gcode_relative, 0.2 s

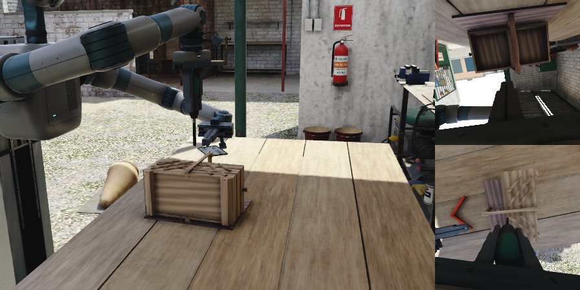R 583 -26 1088, 0 0 -100, -35 -94 0, 32. L 575 137 936, -1 -100 -7, 100 -1 0, 2. Base. Camera 962 -1292 1329, -23 94 -26, 97 23 -2

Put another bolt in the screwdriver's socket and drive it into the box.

T1 G91 G1 X-2.4 Y44.0 Z3.2 A0.0 B0.0 C0.0 S22.5
T2 G91 G1 X0.0 Y0.0 Z0.0 A0.0 B0.0 C0.0 S0.2
